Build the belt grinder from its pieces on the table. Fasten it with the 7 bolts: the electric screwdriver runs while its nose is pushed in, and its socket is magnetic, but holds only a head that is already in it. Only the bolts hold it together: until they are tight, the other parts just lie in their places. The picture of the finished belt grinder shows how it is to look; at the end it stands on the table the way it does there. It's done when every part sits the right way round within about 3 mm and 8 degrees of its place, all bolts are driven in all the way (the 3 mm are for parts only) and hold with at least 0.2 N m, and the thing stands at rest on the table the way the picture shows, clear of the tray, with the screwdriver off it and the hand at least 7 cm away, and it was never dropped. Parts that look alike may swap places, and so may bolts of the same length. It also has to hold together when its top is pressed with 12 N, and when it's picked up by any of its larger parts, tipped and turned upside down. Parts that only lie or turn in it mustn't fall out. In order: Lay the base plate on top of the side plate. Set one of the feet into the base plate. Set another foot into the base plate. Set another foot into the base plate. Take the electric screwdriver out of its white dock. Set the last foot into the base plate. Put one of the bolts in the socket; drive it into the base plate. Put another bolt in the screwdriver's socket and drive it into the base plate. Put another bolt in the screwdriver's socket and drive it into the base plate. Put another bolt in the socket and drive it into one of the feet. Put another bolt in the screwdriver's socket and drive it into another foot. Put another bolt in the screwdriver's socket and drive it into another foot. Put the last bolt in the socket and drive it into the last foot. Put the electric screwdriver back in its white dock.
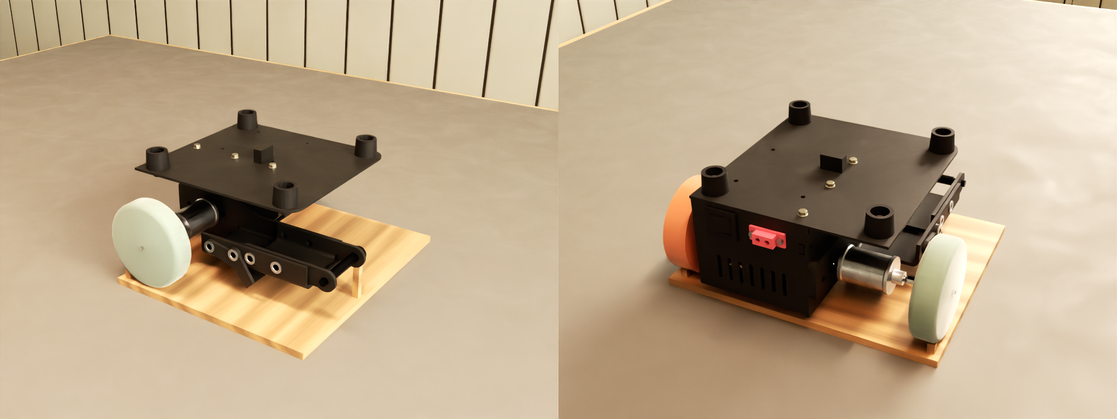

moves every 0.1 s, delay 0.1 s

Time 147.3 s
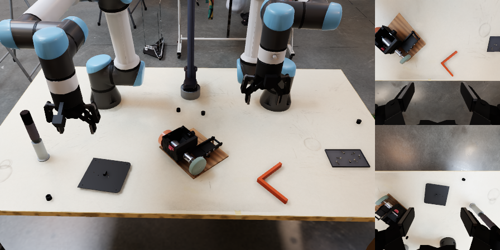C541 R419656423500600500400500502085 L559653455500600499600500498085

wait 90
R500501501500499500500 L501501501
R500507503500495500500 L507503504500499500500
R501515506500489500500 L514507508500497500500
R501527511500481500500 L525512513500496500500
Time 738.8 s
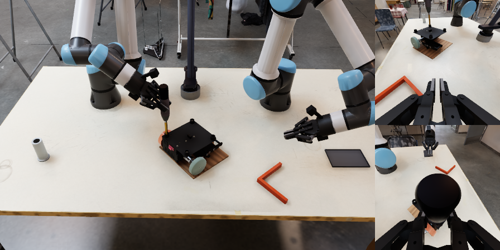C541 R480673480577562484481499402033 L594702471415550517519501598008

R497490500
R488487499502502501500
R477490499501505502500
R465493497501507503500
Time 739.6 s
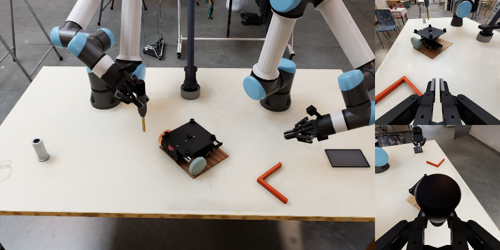C541 R457668478571565474466500406033 L594702471415550516519501598008

R449500497501510503500
R449500496501510502500
R447499496501511502500
R447499496501511502500
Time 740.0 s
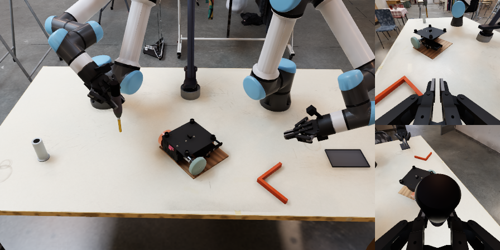C541 R435669477565567464452500413033 L594702471415550516519501598008

R447499496500511502500
R448499495500510501500
R448498495500510501500
R448498496500510500500
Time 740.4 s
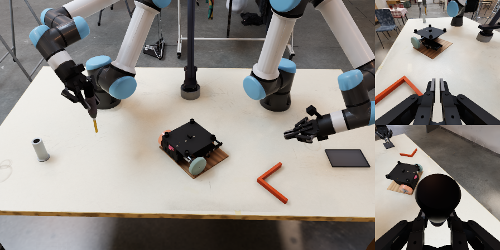C541 R412669475558568455438500421033 L594702471415550516519501598008

R448499496499511500500
R448499496499511500500
R447499497499511499500
R447499497498511499500
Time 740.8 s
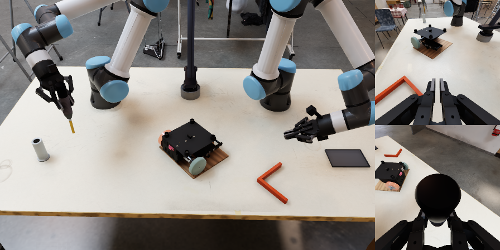C541 R390668474550567445427499432033 L594702471415550516519501598008

R447499497498511499500
R448498497498510499500
R449499496498510499500
R456500496497509499500
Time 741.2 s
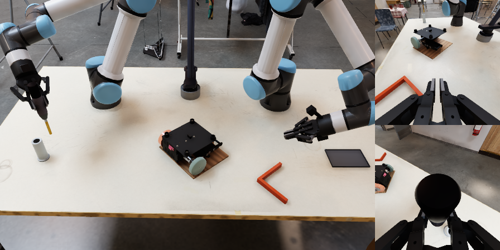C541 R367668473543564436417500444033 L594702471415550516519501598008

R466502497498507499500
R479504498499504499500
R491505499499502500500
R497504499
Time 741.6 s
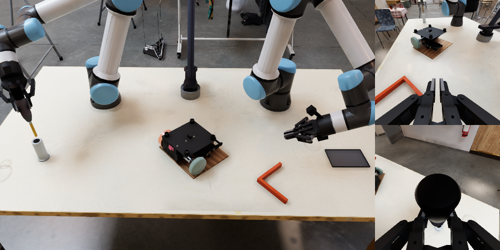C541 R354670471539562432413500451033 L594702471415550517519501598008

R499502500
R500501500
hold
R500499500
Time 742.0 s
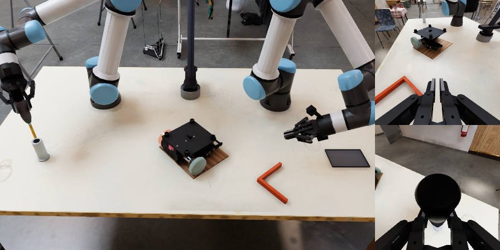C541 R354671471538562431413500451033 L594702471415550517519501598008

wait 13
R500500500
R500502500
R500506500
R500509500
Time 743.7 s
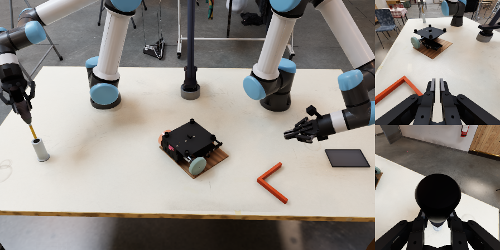C541 R354672471538562431413500451033 L594702471415550517519501598008

R500512500
R500516501
R500521500
R500526500
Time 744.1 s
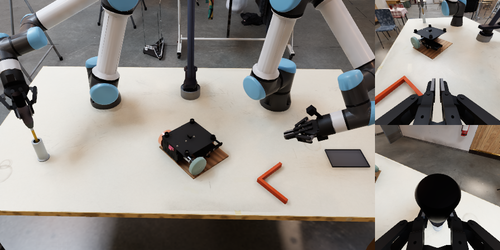C541 R354678471538562431413500451033 L594702471415550517519501598008

R500527500
R500526501
R500521501
R500515501
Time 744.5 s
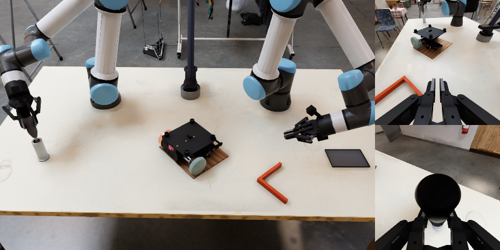C541 R354690471538562431413500451033 L594702471415550517519501598008

R500509501
R500505500
R500503500
hold
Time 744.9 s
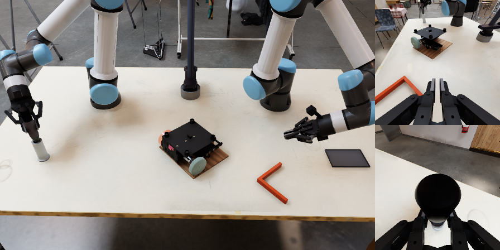C541 R354694471538562431413500451033 L594702471415550517519501598008

hold
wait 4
R500500500
R500503500
R500504500
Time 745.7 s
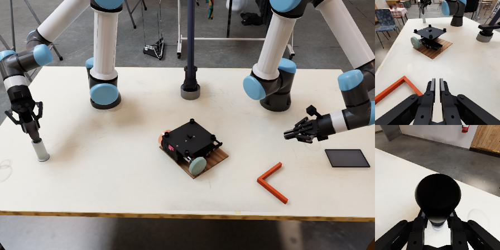C541 R354695471538562431413500451033 L594702471415550517519501598008

R500504500
R499503500
R500503501
R500503501
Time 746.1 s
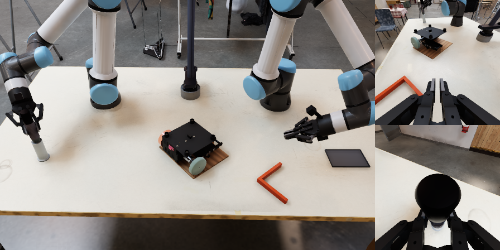C541 R354697471538562431413499451033 L594702471415550517519501598008

R500503500
R501504501
R501506501
R500499500
hold
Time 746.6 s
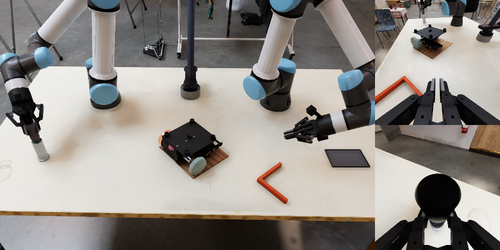C541 R354697471538561431413499452033 L594702471415550517519501598008

hold
R500500501
hold
hold
hold
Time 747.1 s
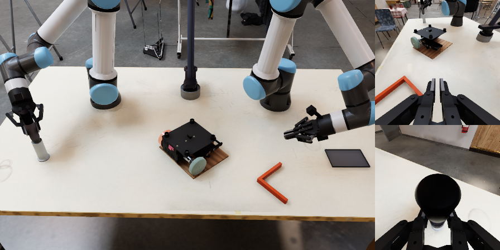C541 R354697471538562431413499452033 L594702471415550517519501598008

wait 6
R501500500500500500527
hold
hold
hold
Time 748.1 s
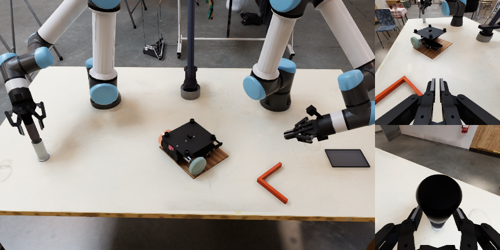C541 R354697471538562431413499452060 L594702471415550517519501598008

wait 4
R499500501
R498497504
R496493507
R494489512
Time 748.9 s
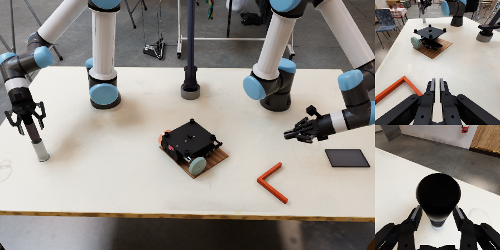C541 R354696472538562431413499452060 L594702471415550517519501598008

R492486517
R490483519
R489482519
R490483519
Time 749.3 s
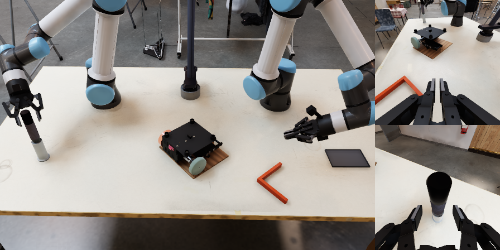C541 R350690479537562430412499452060 L594702471415550516519501598008

R491484518
R493489513
R495493507
R498497503
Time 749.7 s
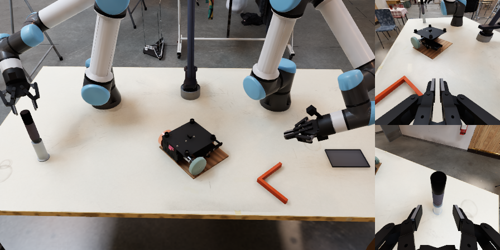C541 R346684486537562431412499452060 L594702471415550516519501598008

hold
hold
hold
hold
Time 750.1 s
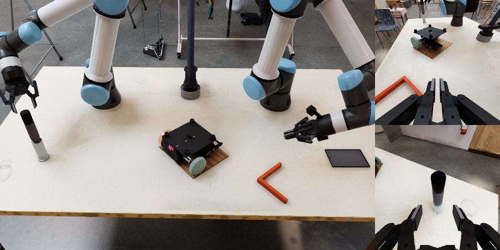C541 R346683487538562431413499452060 L594702471415550517519501598008

hold
hold
hold
hold
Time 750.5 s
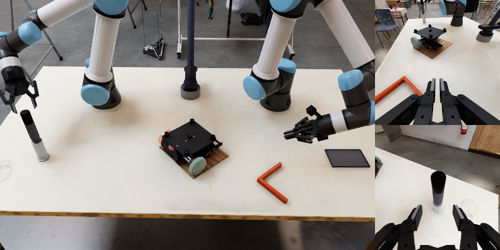C541 R346683487538562431413499451060 L594702471415550517519501598008

hold
hold
hold
hold
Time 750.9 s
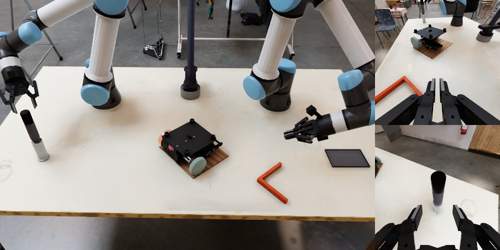C541 R346683487538562431413499451060 L594702471415550517519501598008

done
